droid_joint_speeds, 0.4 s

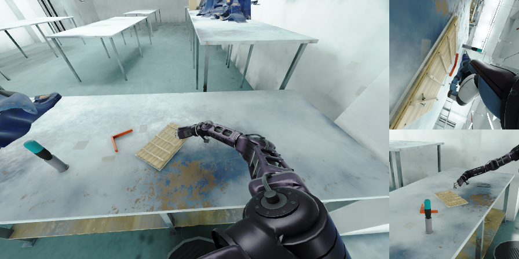R joints 39 49 -51 64 -48 32 30, 617 -277 74, 85 -1 -52, 2 100 1, 0, tips 15 33 90, 16 44 92, 5 36 60, -9 34 54, -18 33 49. Torso joints 671. Base. Head -34 44. Camera 119 -49 635, 59 -40 -70, -56 -83 0

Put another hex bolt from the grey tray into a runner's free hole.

[-0.05, -0.15, 0.18, -0.22, 0.04, 0.19, -0.49, 0.99, 0.000, 0.000, 0.000, 0.000, 0.000, 0.000, 0.000, 0.000, 0.000, 0.000, 0.000, 0.000, 0.000, 0.000, 0.000, 0.000, 0.000, 0.000, 0.000, 0.00, 0.00]
